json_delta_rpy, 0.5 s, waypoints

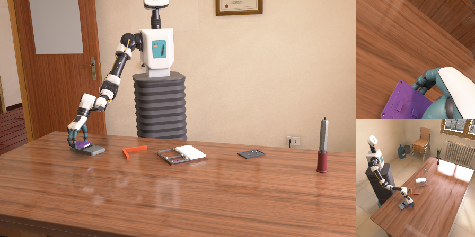R 527 -510 76, 1 -1 -100, 76 -65 2, 68, tips 15 4 124, 24 87 125, 6 87 125, -10 42 57, -22 41 52. Base. Camera 2410 -391 653, -95 20 -25, 21 98 -4

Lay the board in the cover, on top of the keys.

{"arm": {"position": {"x": 73.2, "y": 63.8, "z": 3.2}, "rotation": {"roll": -0.1, "pitch": -0.2, "yaw": 19.7}, "grip": 0.56, "thumb": {"thumb_x": -0.3, "thumb_y": 7.2, "thumb_z": 0.3}, "index": {"index_x": -0.2, "index_y": -4.1, "index_z": 0.1}, "middle": {"middle_x": -0.1, "middle_y": -4.3, "middle_z": -0.9}, "ring": {"ring_x": -0.5, "ring_y": -0.5, "ring_z": 0.4}, "little": {"little_x": 0.6, "little_y": -0.8, "little_z": 0.8}}}
